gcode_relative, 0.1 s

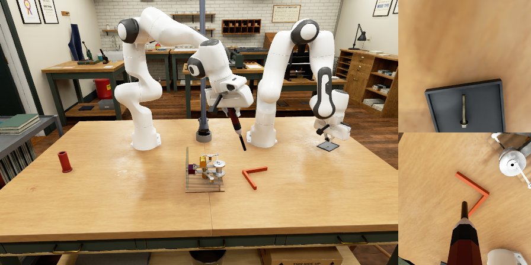R 456 96 349, -1 34 -94, -70 -67 -24, 28. L 148 714 60, 0 0 -100, -91 -41 0, 9. Camera 1300 -54 674, -90 2 -43, 2 100 -1

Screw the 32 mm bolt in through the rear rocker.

T1 G91 G1 X0.0 Y0.0 Z0.0 A0.0 B0.0 C0.0 S0.0
T2 G91 G1 X0.0 Y-0.1 Z-7.4 A0.0 B0.0 C0.0 S9.5
